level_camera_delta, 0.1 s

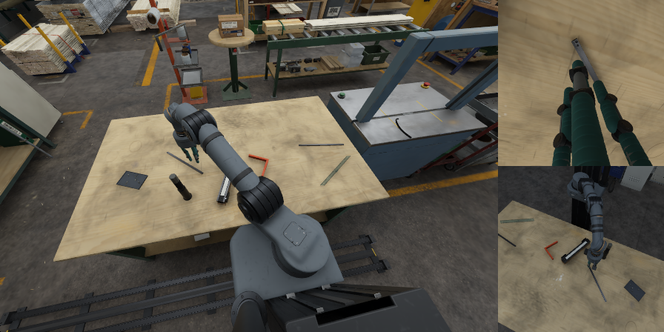R -303 742 557, -1 100 -1, -30 -1 -95, 34. Base. Camera 867, 0 83 56, 100 0 0

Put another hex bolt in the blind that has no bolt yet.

R499500500500500500500 B500549500
